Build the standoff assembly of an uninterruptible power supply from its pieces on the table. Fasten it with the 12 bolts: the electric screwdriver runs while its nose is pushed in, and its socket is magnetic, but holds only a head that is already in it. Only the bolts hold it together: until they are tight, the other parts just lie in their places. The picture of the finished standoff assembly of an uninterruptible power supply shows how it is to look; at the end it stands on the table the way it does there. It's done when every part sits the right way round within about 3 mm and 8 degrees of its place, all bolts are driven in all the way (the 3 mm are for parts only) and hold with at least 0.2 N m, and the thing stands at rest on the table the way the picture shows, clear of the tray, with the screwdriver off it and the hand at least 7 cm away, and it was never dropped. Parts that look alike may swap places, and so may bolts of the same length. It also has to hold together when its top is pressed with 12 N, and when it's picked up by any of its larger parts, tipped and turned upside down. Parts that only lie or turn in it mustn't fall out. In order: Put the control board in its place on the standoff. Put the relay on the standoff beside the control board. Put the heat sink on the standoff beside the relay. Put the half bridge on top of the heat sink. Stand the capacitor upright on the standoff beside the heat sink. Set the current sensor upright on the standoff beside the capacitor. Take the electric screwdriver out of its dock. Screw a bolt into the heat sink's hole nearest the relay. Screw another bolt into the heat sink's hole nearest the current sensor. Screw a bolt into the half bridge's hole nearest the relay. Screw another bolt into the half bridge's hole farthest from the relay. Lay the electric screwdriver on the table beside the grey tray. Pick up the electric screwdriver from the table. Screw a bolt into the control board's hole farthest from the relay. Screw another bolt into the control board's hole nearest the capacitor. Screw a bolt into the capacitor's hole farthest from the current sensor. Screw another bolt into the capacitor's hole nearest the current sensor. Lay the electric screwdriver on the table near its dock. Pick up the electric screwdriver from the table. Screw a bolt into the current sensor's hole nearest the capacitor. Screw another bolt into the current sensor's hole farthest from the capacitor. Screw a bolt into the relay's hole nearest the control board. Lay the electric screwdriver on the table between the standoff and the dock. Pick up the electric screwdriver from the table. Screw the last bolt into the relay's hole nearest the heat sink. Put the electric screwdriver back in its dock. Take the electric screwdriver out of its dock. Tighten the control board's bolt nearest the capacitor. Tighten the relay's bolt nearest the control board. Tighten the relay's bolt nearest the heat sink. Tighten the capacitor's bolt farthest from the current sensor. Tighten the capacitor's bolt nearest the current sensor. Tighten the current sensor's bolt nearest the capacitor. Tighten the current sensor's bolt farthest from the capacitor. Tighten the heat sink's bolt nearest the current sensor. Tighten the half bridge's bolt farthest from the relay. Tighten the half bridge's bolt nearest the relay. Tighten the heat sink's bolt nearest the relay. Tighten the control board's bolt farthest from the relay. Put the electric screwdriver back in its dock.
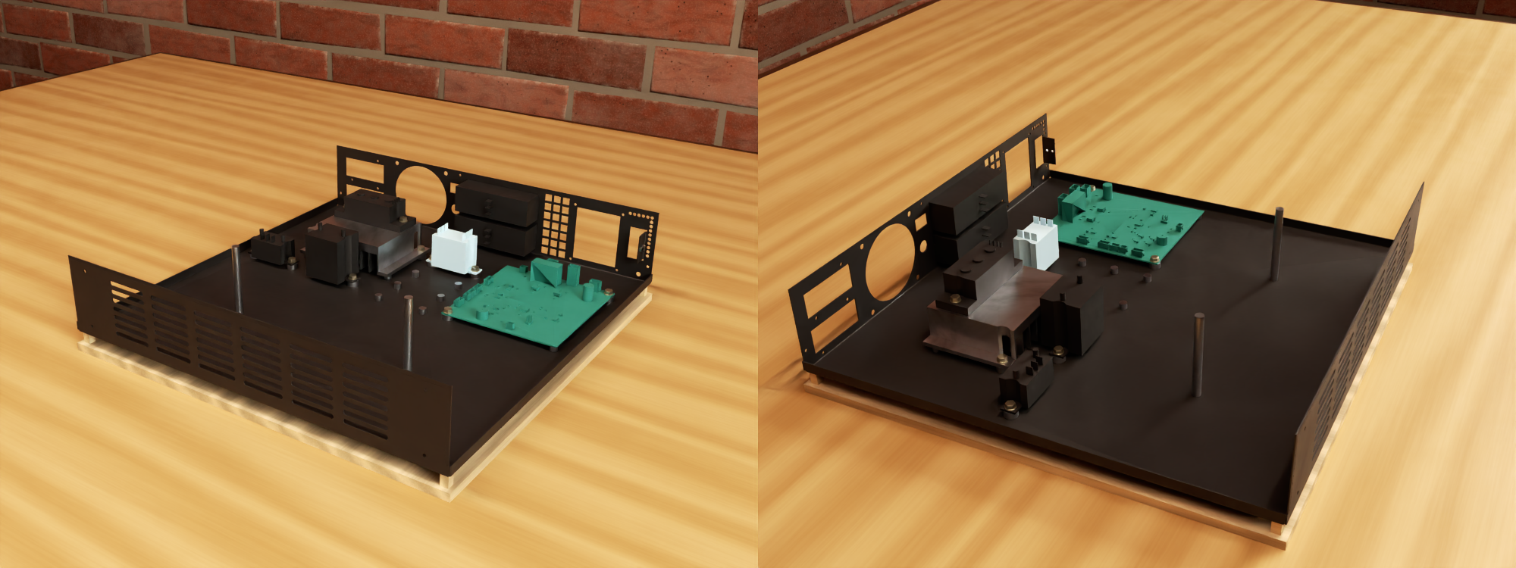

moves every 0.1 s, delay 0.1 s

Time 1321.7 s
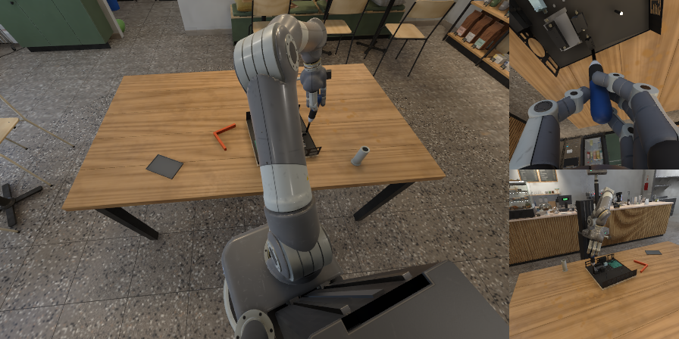C557 R568643431530595500527492596025t500483675i530505673m500532680r470506674e507553345 E478557

hold
R499502499t500519491m500466488r500502501
R499503499t500518492m500468489r500499500
hold
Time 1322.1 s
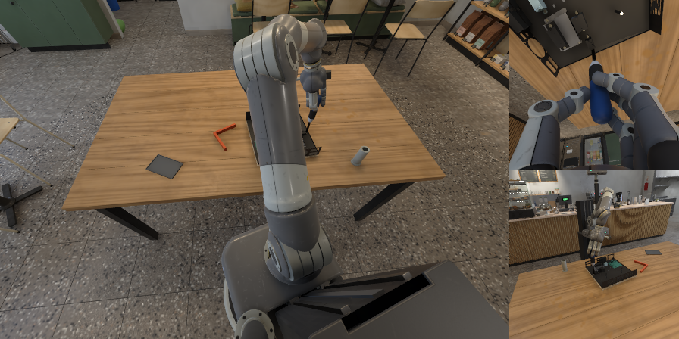C557 R568643431530595500527492596025t500483675i530505673m500532680r470507674e506553345 E478557

R500503500r500499499
hold
R501503500
R501503500t500519492m500466488r500503502
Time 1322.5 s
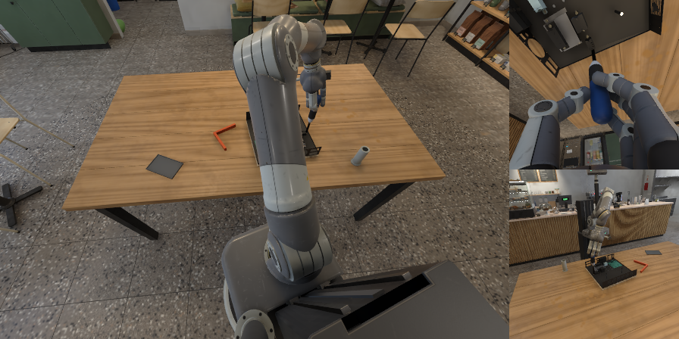C557 R568644431530595500527492596025t500483675i530505673m500532680r470506673e506553345 E478557

hold
R500503500t500518492m500468489r500499500
R500502500
hold
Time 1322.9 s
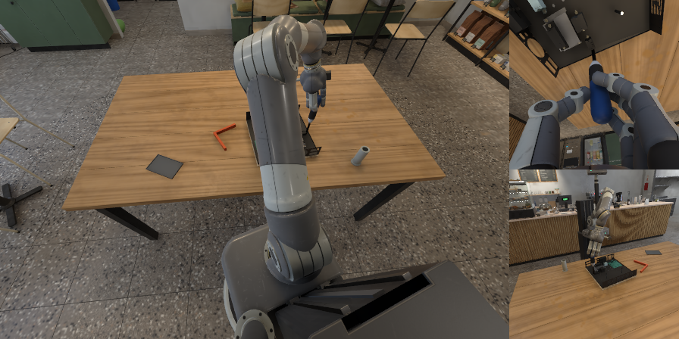C557 R568644431530595500527492596025t500483675i530505673m500532680r470507675e506553345 E478557

hold
R499503500
hold
hold
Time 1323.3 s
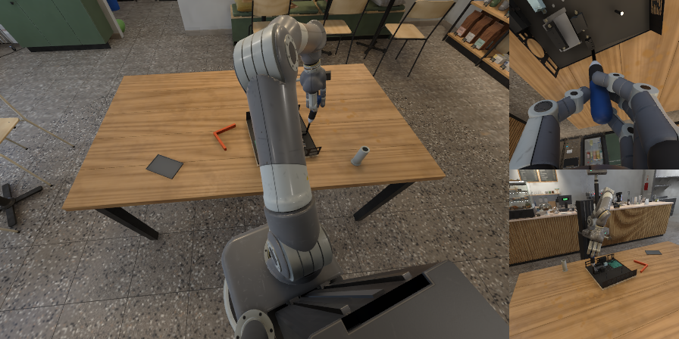C557 R568644431530595500527492596025t500483675i530505673m500532680r470506674e506553345 E478557

R500502499
R500503499
R500503500
hold
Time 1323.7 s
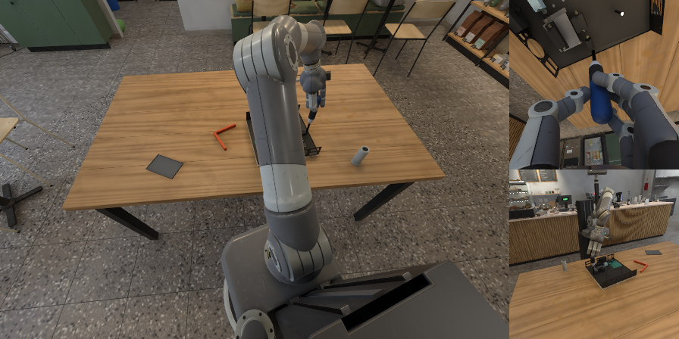C557 R568644431530595500526492596025t500483675i530505673m500532680r470506674e506553345 E478557

hold
hold
hold
R500503500
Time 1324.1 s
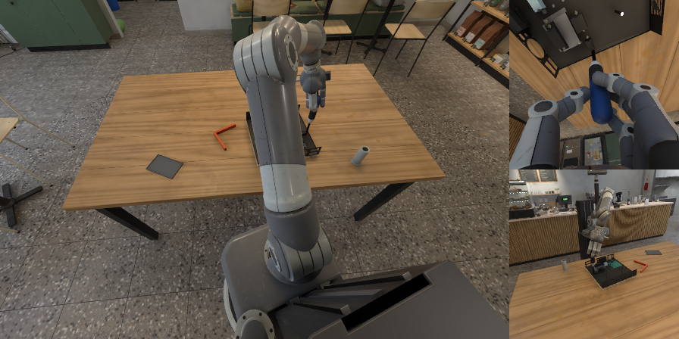C557 R568644431530595500526492596025t500483675i530505673m500532680r470506674e506553345 E478557

hold
hold
R500503500
hold
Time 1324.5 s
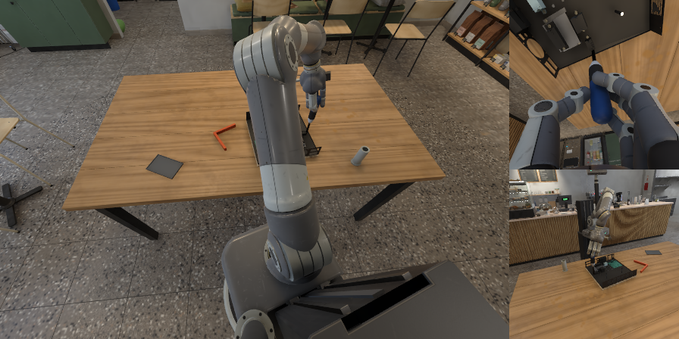C557 R568645431530595500526492596025t500483675i530505673m500532680r470506674e506553345 E478557

R500504500
hold
hold
hold
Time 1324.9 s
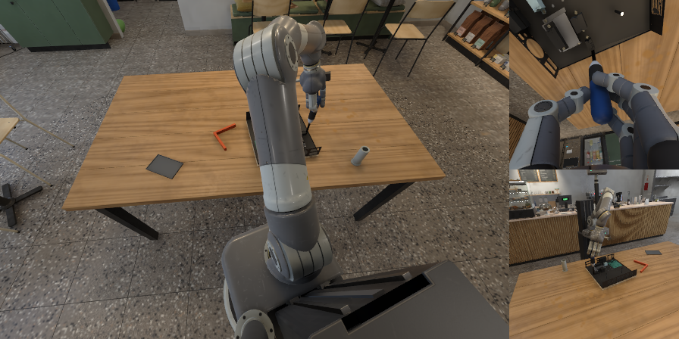C557 R568645431530595500526492596025t500483675i530505673m500532680r470506674e506553346 E478557

hold
R500504499
hold
hold
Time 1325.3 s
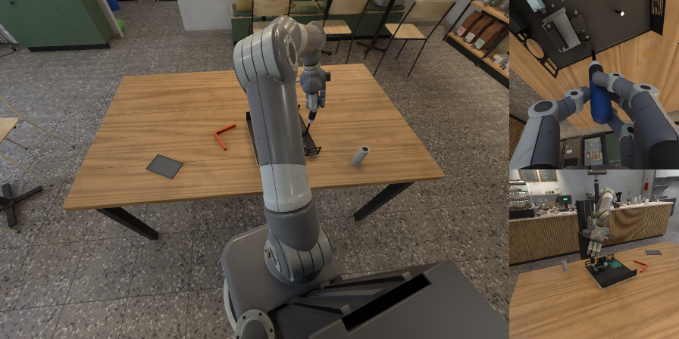C557 R568645431530595500526492596025t500483675i530505673m500532680r470506674e506553345 E478557

R500503500
hold
hold
hold
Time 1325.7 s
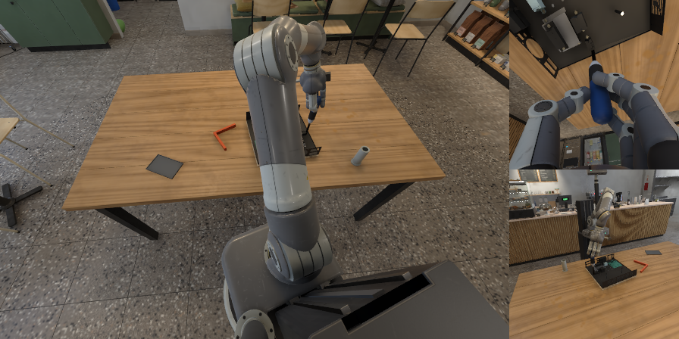C557 R568645431530595500526492596025t500483675i530505673m500532680r470506674e506553345 E478557

hold
hold
Rm500466488r500502501
hold
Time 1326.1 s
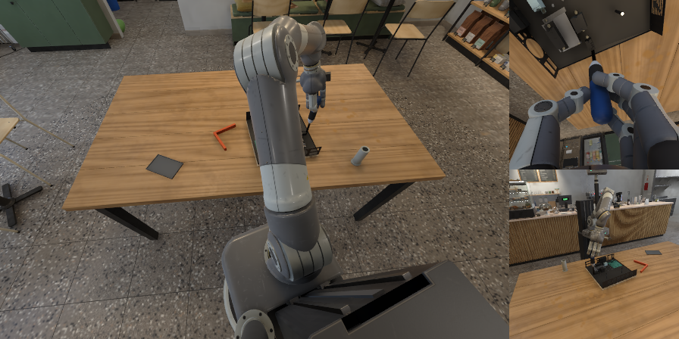C557 R568645431530595500526492596025t500483675i530505673m500532680r470506674e506553345 E478557

hold
Rm500467489r500499499
hold
hold
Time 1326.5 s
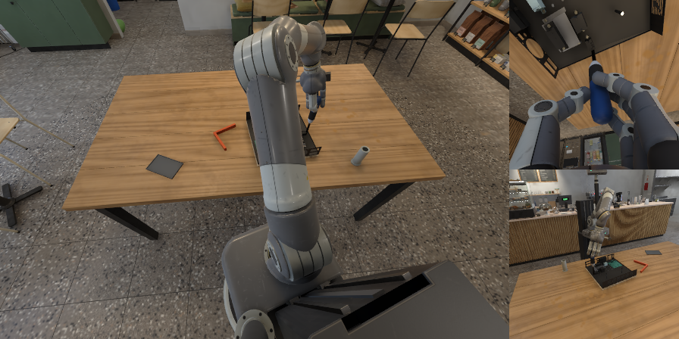C557 R568645431530595500526492596025t500483675i530505673m500532680r470506674e506553346 E478557

hold
hold
hold
hold
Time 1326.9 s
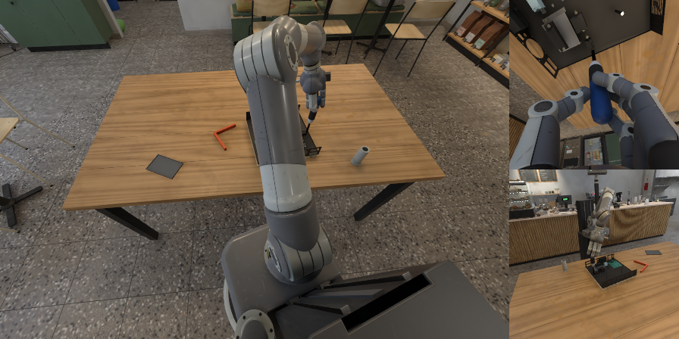C557 R568645431530595500526492596025t500483675i530505673m500532680r470506674e506553346 E478557

hold
hold
hold
hold
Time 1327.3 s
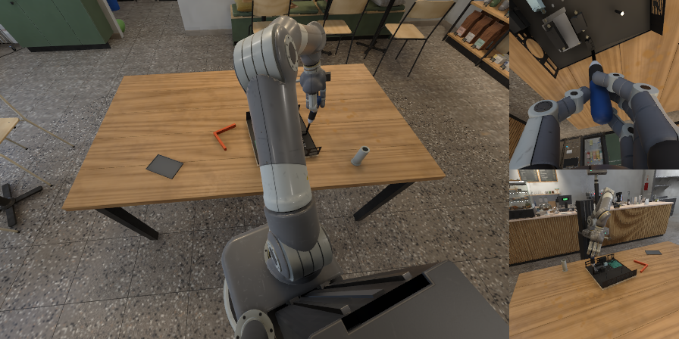C557 R568645431530595500526492596025t500483675i530505673m500532680r470506674e506553346 E478557

hold
hold
hold
hold
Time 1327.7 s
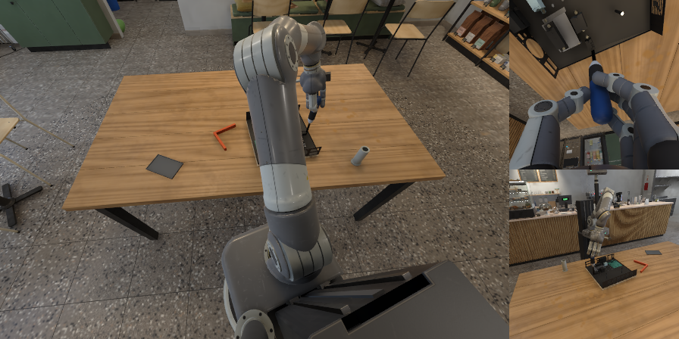C557 R568645431530595500526492596025t500483675i530505673m500532680r470506674e506553346 E478557

hold
hold
hold
hold
hold
hold
hold
hold
hold
hold
Rt500517493
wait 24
R500501500
R500499500
R500495500m500467488
R501490500e498500499
R502481501t500519492m500467488
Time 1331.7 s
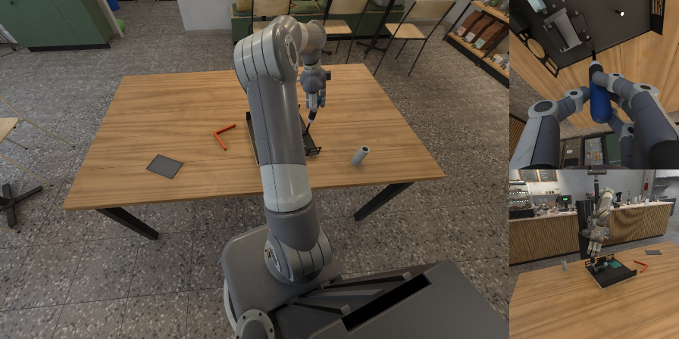C557 R568644431530595499527492596025t500483675i530505673m500531680r470506674e506553345 E478557

R501473501r500499500
R502469500
R501467500m500465487r500501500
R499468498m500467488r500499500
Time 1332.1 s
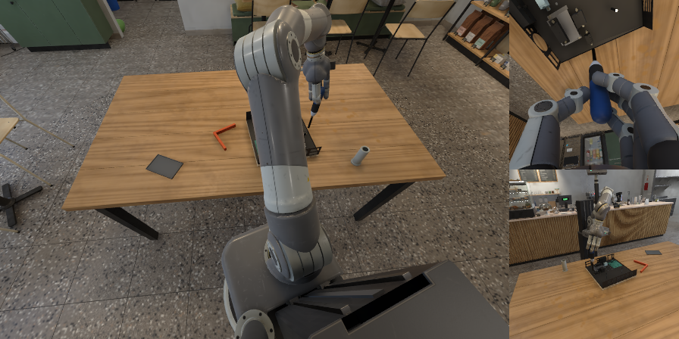C557 R569631431530595500526492596025t500483675i530505673m500531680r470506674e507550342 E478557

R496477495500499500500
R493490490
R490506487500498500500
R488518484500497500500m500466487r500501500
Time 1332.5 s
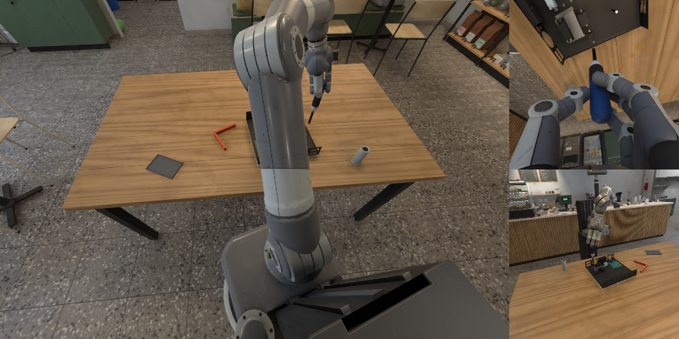C557 R567625428530595500525492596025t500483675i530505673m500531680r470505674e507547339 E478557

R489523486m500467488r500500499
R491521489500499500500
R494514494500499500500
R497507498m500466487r500502501
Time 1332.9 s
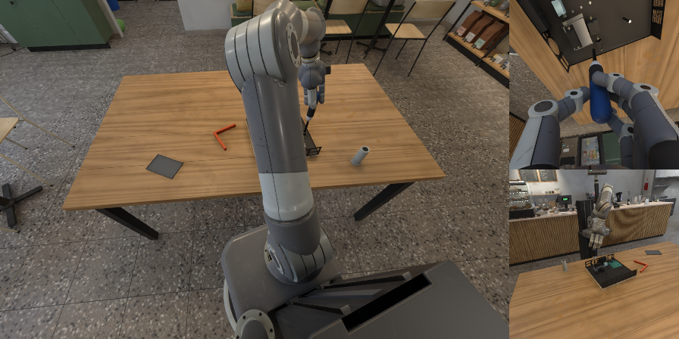C557 R562635423530595501522492597025t500483675i530505673m500531680r470505673e504544334 E478557

R499503499
Rm500467488r500500501
Rr500499500
R500498500
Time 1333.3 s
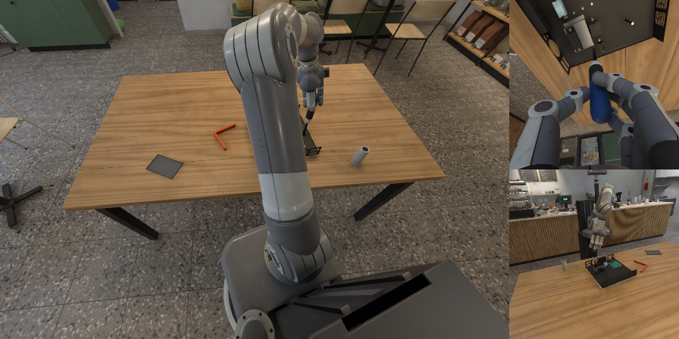C557 R562636422530595501522492597025t500483675i530505673m500531680r470506674e504544334 E478557

hold
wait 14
R500501499
R500504498
R499508498
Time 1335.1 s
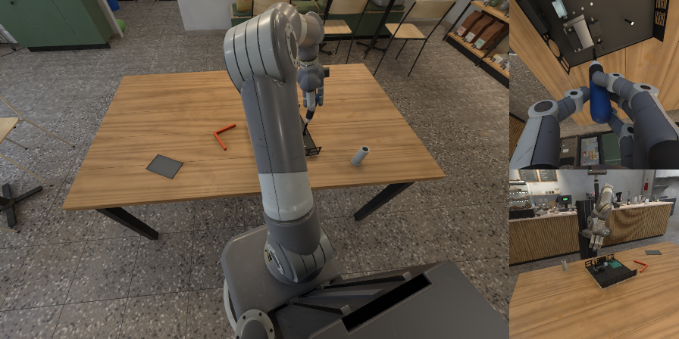C557 R562636422530595501522492597025t500483675i530505673m500531680r470506674e504544334 E478557

R498510498
R498509498
R497506498
R497503499
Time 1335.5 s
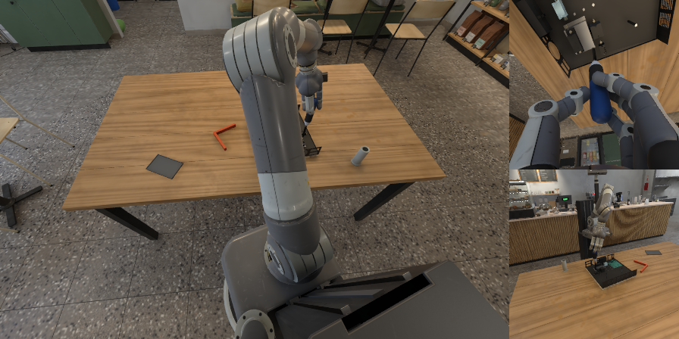C557 R562641422530595501522492597025t500483675i530505673m500531680r470506674e503545335 E478557

R498503500
R499503500
hold
R500500500
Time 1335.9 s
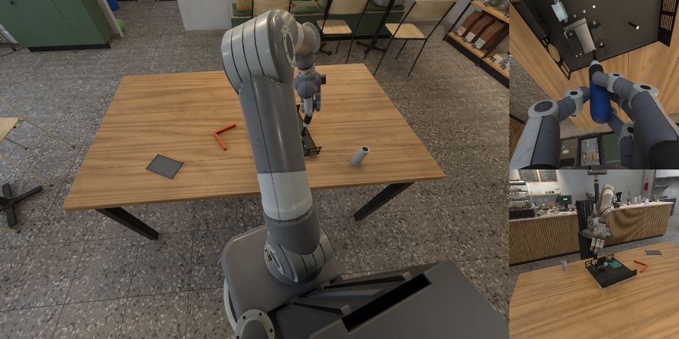C557 R561643422530595501522492597025t500483675i530505673m500531680r470506674e503545335 E478557

hold
hold
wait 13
R499501500
hold
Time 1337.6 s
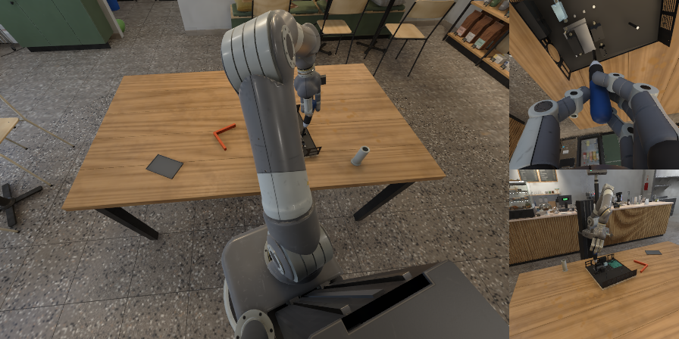C557 R561643422530595501522492597025t500483675i530505673m500531680r470506674e503545335 E478557

R499502500
R500503500
hold
R500503499
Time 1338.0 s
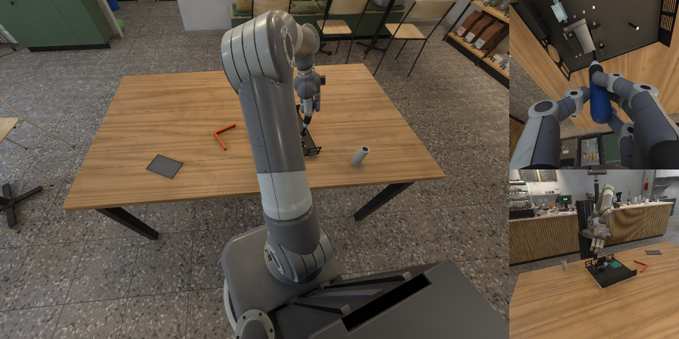C557 R561643422530595501522492597025t500483675i530505673m500532680r470506674e503546336 E478557

hold
hold
hold
R500502500
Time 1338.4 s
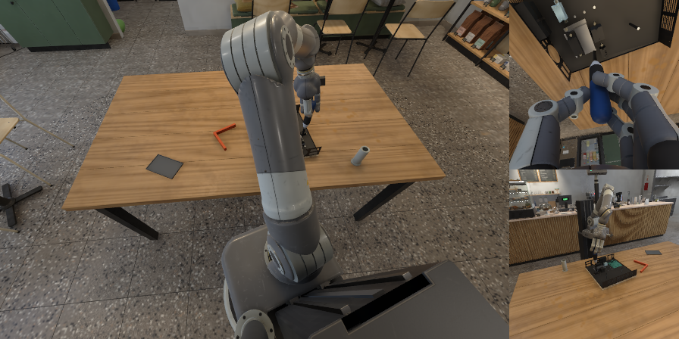C557 R560644422530595501522492597025t500483675i530505673m500532680r470506674e503546335 E478557

hold
hold
R500502500
hold
R500503500
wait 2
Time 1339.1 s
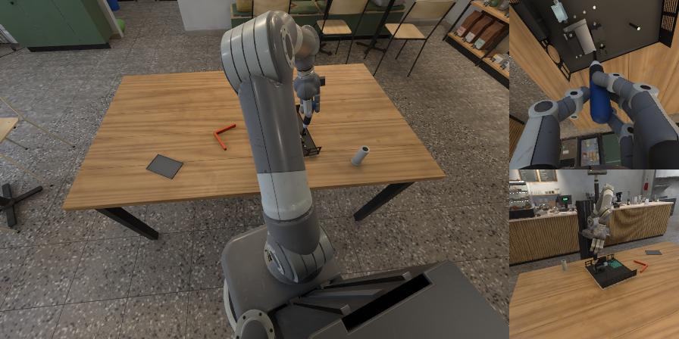C557 R560644422530595502522491597025t500483675i530505673m500532680r470506674e502546336 E478557

hold
R500503501
hold
Rt500518492
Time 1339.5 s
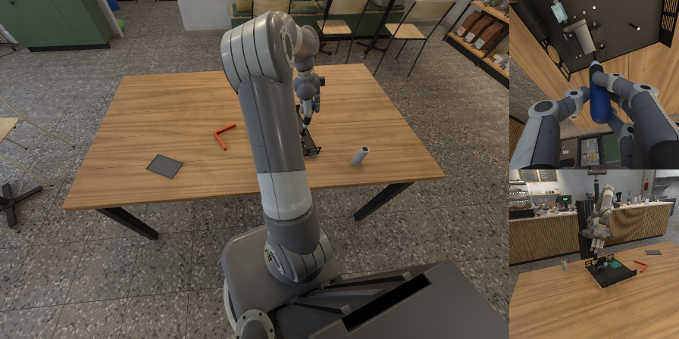C557 R560644422530595502522491597025t500483675i530505673m500532680r470506674e502546336 E478557

R501502500
hold
hold
R500503500
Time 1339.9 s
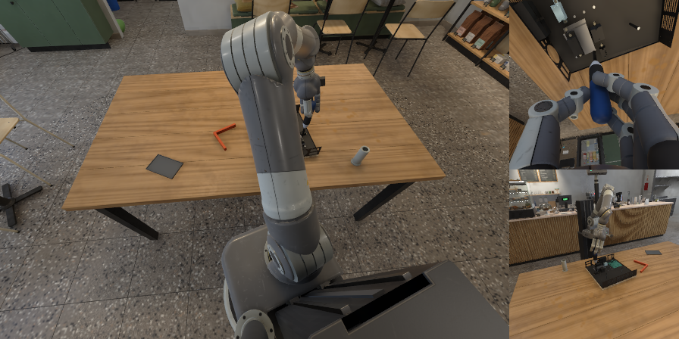C557 R561644422530595502522491597025t500483675i530505673m500532680r470506674e503546336 E478557

hold
hold
hold
R500503500
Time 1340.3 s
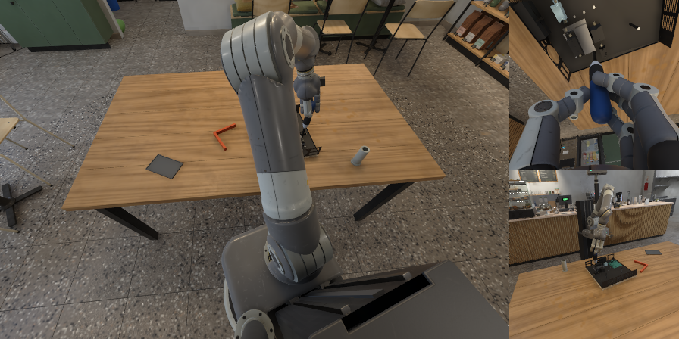C557 R561644422530595502522491597025t500483675i530505673m500532680r470506674e503546336 E478557

hold
hold
hold
hold
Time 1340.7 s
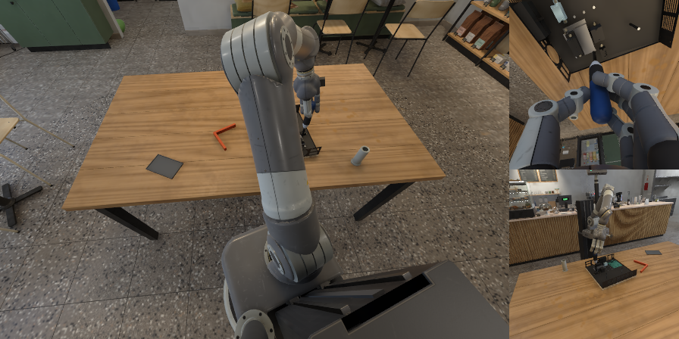C557 R561645422530595502522491597025t500483675i530505673m500532680r470506674e502546336 E478557

hold
hold
hold
hold
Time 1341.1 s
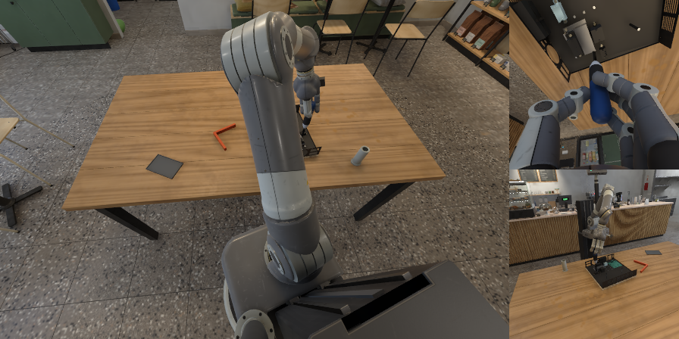C557 R561645422530595502522491597025t500483675i530505673m500532680r470506674e502546336 E478557

R501503500500500500500
hold
R500503500
hold
hold
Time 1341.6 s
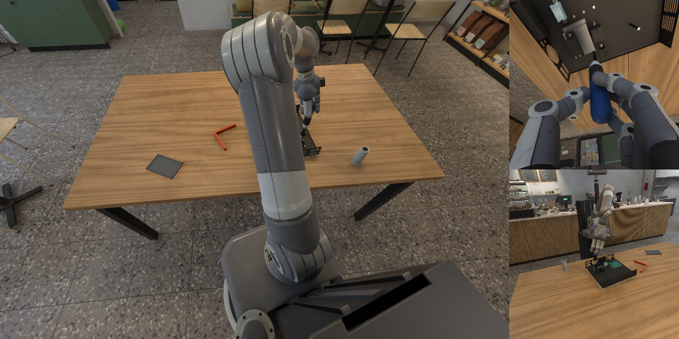C557 R561645422530595502522491597025t500483675i530505673m500532680r470506674e503546336 E478557

Rm500466488
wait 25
R500502500
R500500500
R500497500
R501492500
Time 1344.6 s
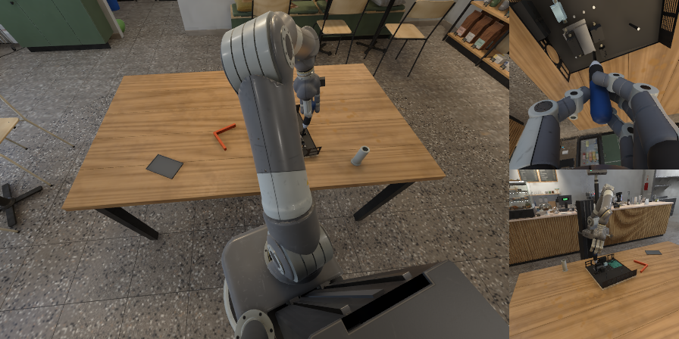C557 R561644422530595502522491597025t500483675i530505673m500531680r470506674e503546336 E478557

R502487501
R502478501
R501473499
R501468499e501494492
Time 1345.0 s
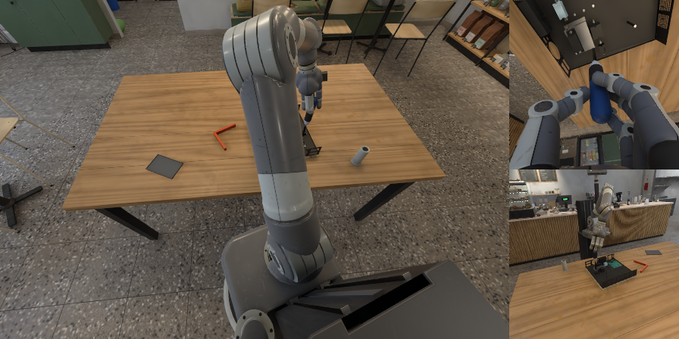C557 R561636422530595502522491597025t500483675i530505673m500531680r470506674e504543333 E478557

R501465499
R501468497
R501476492
R500490487499499500500
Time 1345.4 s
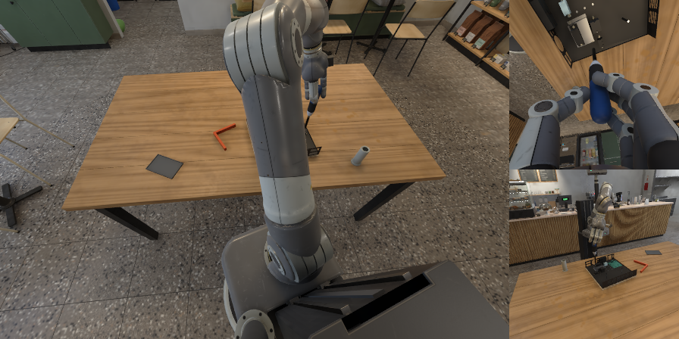C557 R562624421530595502522491597025t500483675i530505673m500531680r470506674e504541330 E478557

R499503484499498500500
R500513483
R500517484500499500500
R499515489
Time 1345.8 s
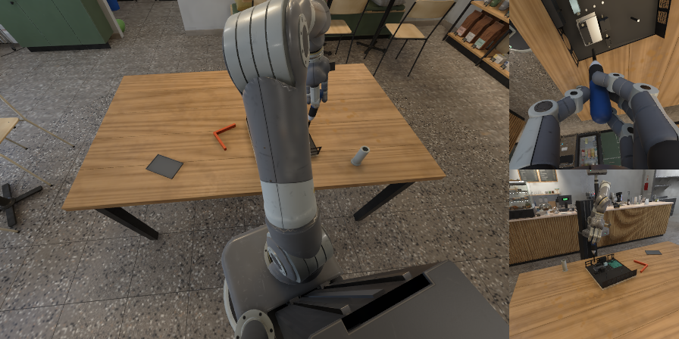C557 R561628413530595502519492598025t500483675i530505673m500531680r470506674e505537323 E478557

R499509496
R500504500
hold
hold
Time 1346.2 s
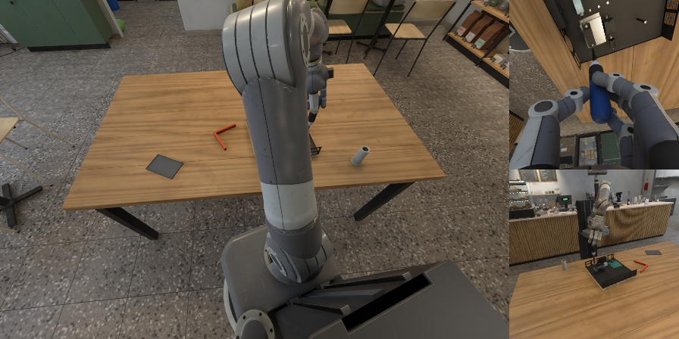C557 R561631412530595502519492598025t500483675i530505673m500531680r470506674e505537323 E478557

hold
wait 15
R499500500
R498503500
R497506500
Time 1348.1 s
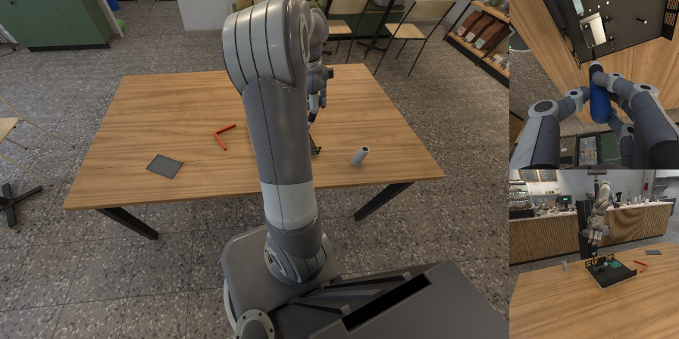C557 R561631412530595502519492598025t500483675i530505673m500531680r470506674e505537324 E478557

R497507500
R497507500
R497506500
R498505500
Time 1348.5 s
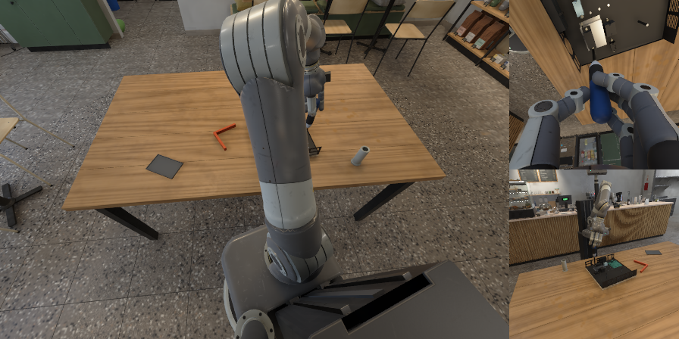C557 R560635412530595502519492598025t500483675i530505673m500531680r470506674e504538324 E478557

R499503499
R500502499
R500501500
hold
